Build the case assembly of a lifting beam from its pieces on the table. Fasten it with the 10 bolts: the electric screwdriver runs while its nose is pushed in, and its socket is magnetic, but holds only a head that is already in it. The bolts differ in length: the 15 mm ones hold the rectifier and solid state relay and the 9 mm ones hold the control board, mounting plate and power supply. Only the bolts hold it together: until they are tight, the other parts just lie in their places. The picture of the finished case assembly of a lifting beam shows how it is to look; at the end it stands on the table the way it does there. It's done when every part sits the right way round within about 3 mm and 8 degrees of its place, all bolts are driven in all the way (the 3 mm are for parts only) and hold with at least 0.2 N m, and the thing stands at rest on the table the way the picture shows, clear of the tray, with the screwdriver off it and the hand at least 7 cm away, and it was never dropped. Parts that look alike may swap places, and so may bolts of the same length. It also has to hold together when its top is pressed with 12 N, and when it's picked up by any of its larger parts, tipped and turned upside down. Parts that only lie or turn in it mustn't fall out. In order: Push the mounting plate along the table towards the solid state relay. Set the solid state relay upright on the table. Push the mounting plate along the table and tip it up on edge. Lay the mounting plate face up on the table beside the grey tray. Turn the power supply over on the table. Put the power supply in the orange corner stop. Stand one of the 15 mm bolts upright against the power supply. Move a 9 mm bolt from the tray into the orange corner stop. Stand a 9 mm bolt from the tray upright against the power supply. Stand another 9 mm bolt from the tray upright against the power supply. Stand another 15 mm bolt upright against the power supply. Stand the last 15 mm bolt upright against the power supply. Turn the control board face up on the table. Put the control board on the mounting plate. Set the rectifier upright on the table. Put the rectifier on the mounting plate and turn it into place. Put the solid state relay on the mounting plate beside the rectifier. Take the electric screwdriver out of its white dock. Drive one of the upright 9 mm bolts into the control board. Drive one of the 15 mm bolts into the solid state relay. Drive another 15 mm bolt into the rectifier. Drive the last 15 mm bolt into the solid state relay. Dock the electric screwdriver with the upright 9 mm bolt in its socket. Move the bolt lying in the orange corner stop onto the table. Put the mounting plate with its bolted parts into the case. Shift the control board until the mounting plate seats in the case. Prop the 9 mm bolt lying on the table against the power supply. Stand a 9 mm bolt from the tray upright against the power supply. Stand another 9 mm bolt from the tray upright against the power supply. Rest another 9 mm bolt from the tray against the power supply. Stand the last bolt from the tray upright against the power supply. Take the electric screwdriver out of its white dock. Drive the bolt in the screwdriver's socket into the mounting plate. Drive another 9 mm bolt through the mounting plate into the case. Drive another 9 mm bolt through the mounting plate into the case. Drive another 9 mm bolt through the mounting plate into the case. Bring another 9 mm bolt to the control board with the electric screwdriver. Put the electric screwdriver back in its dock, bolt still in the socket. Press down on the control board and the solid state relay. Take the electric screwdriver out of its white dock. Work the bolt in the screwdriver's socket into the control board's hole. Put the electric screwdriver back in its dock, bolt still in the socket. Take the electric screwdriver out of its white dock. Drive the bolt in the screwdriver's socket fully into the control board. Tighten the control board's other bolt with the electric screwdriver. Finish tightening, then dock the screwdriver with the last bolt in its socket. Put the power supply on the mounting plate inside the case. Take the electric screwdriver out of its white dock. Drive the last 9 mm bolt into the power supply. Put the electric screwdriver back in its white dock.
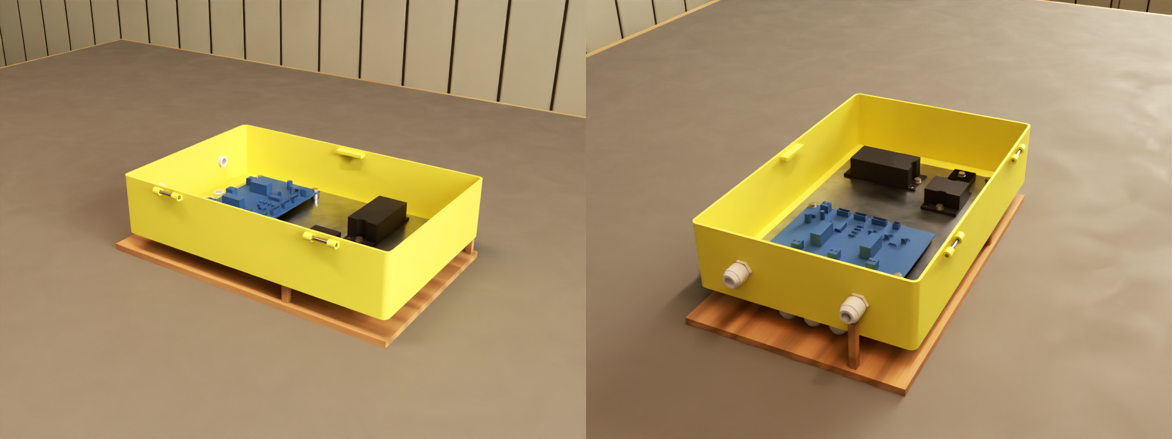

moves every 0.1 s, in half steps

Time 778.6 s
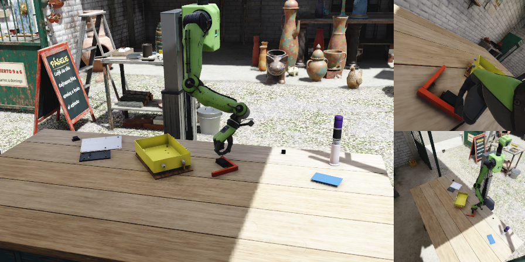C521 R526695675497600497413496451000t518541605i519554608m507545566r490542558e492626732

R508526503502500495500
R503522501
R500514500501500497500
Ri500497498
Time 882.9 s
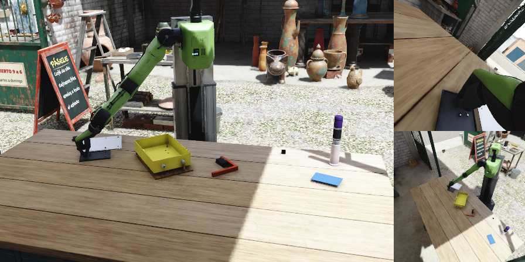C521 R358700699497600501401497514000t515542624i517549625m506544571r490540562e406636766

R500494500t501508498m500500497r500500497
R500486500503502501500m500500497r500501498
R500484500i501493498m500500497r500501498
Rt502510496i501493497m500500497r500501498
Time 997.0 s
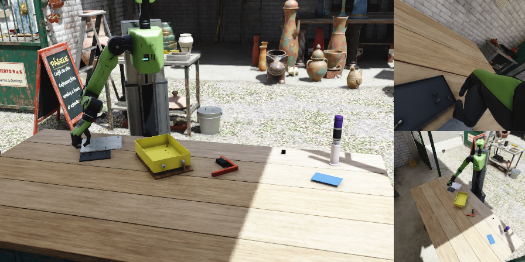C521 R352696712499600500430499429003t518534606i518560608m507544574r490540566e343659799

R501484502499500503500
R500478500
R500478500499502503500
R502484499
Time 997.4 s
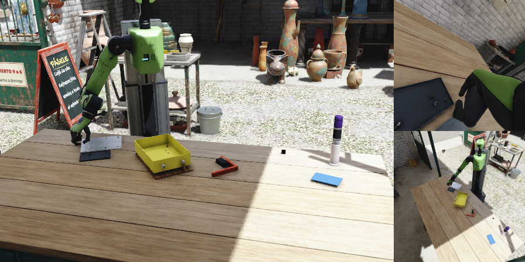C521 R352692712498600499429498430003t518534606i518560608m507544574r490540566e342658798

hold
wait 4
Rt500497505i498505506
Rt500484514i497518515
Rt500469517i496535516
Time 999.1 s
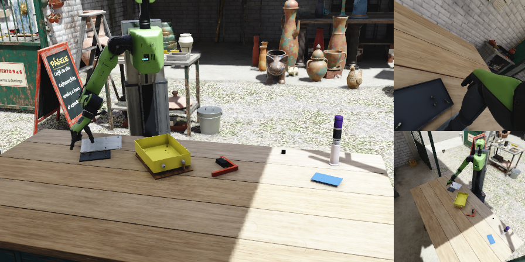C521 R352692712498600499429498430071t515488623i515605624m507544574r490540566e342658798

R500492500501498502500
R501496497
R501512493500494500500
R501528493500494500500
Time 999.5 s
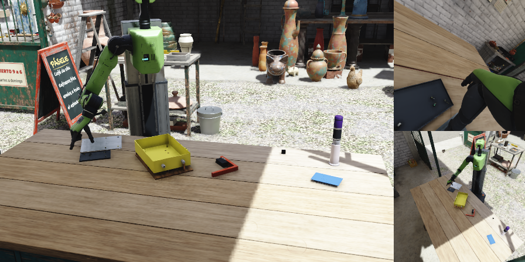C521 R352692711497600499431498428072t515487623i515605624m507544574r490540566e343658798

R501530497499494498500
R502524499t500513502i500493502
R500518500t500517502i500488502
R499514498502500499500t500515501i500488501
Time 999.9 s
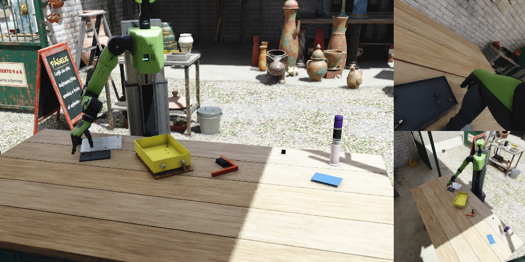C521 R352697711499600499433498426057t515498625i515597626m507544574r490540566e343659799

Rt500510500i500494499
Rt500510499
Rt500513500i500493499
Rt500512500i500489500
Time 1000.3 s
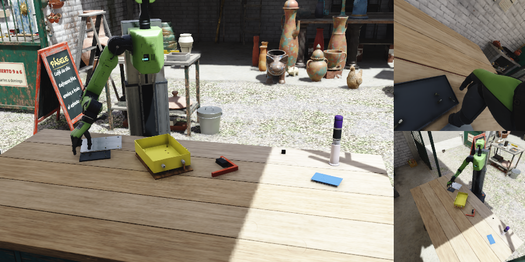C521 R352698711499600500432499426039t515512624i515589626m507544574r490540566e344659799

Rt500510500i500489500
Rt500508500i500489500
Rt500508500i500488500
Rt500509500i500488500
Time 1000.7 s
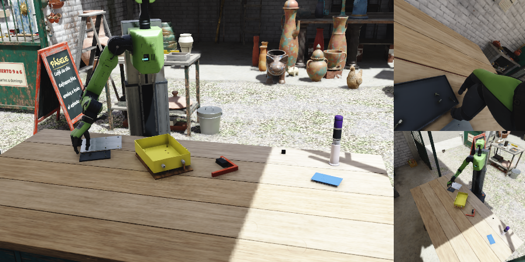C521 R352698711499600500432499426020t515524625i515573626m507544574r490540566e344659799

Rt500510500i500487500
Rt500505500i500492500
Rt500510497i501488497m500500499r500500499
Rt502525491i504475490m500500497r500500497
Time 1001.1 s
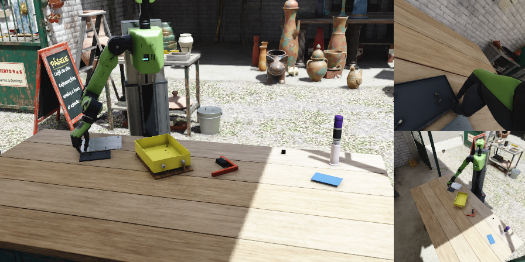C521 R352698711499600500432499426003t515533624i516560625m507544574r490540566e344659799

Rt504535483i507467482
Rt503524488i504478488
Rt501507497i501494497m500500501r500500501
Rt501490502i499510502r500500503
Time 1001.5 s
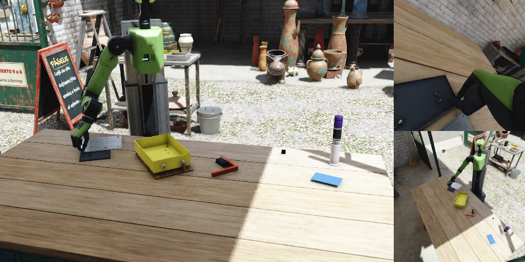C521 R352698711499600500432499426000t515542622i517552623m507544572r490540564e344659799

Rt500485503i497515503m500500503
Ri498513503
hold
hold
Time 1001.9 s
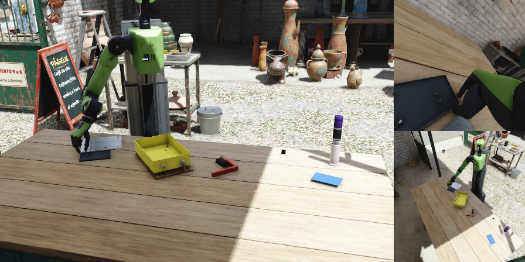C521 R352698711499600500432499426012t515528624i515566626m507544575r490540566e344659799

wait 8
Rt500503500i500498500
Rt500506500i500494500
hold
Rt500505500i501494500
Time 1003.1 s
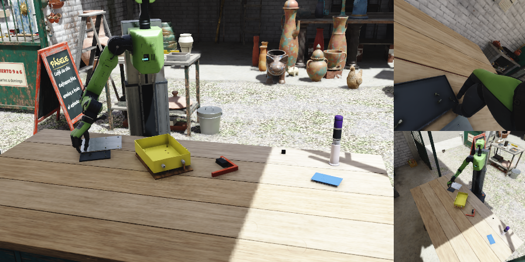C521 R352698711499600500432499426005t515532624i515561626m507544575r490540566e344659799

Rt500502499i500497499
Rt501512496i502487495m500500498r500500498
Rt502522492i504478491m500500497r500500497
Rt503527488i505474487m500500497r500500497
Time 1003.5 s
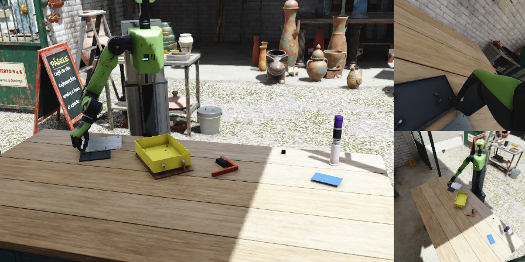C521 R352698711499600500432499426000t515541622i517551623m507544573r490540564e344659799

Rt504524488i505477488m500500497r500500497
Rt503522490i504480489m500500497r500500497
Rt501494502i499507502m499500500r500500499
Rm499499504r500500505
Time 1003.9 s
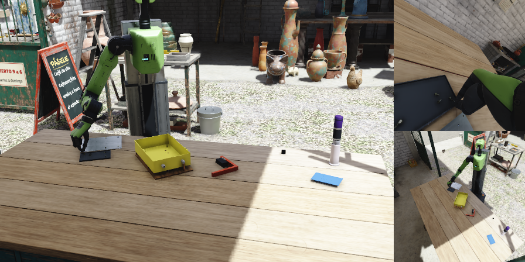C521 R352698711499600500432499426000t514541622i517551623m506544570r490540561e344659799

Rt501497502i499505502r500500505
Rt500501500i500501500
Rt501507498i501495498m500500498r500500498
Rt500509497i501492497m501500497r500500497
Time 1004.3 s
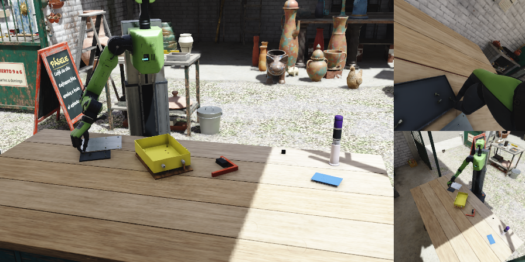C521 R352698711499600500432499426000t516540623i517554624m506543573r490540565e344659799

Rm501500497r500500497
Rt500506498m500500497r500500497
Rm500500497r500500497
Rm500500497r500500497
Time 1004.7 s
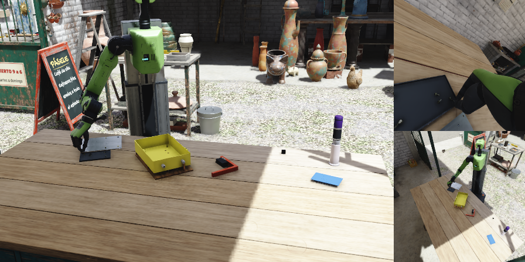C521 R352698711499600500432499426000t515542623i517553624m506543569r490540561e344659799

Rm500500497r500501497
Rm500500497r500501497
Rm500500497
Rm500500497r500501498
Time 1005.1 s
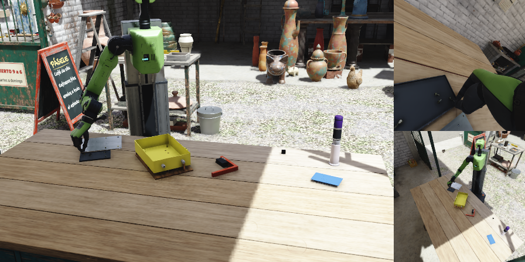C521 R352698711499600500432499426000t515542623i517553624m507544566r490541557e344659799

Rm500501498
Rm500501498r500501499
Rr500501499
Rm500501499
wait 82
R503500496
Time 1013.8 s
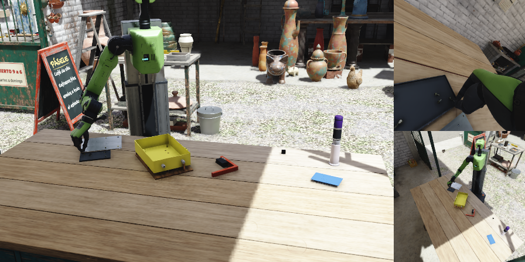C521 R352698711499600500432499426000t515542623i517553624m507545563r490543555e344659799

R505500491
R506502488499500498500
R506504488
R505508491499498498500
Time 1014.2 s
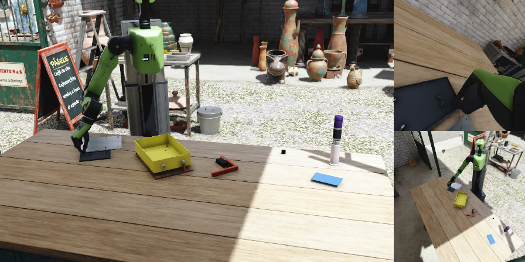C521 R353699709500600500433500426000t515542623i517553624m507545563r490543555e345659798

R503508496
R500508500
R500506500
R500504500
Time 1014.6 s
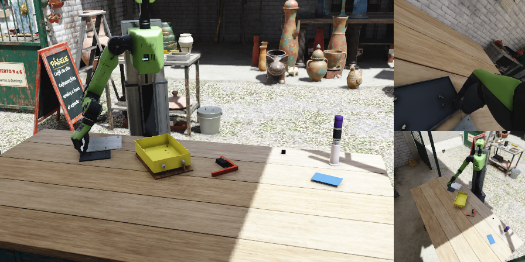C521 R353700708501600500433500426000t515542623i517553624m507545563r490543555e346660798

hold
hold
hold
hold
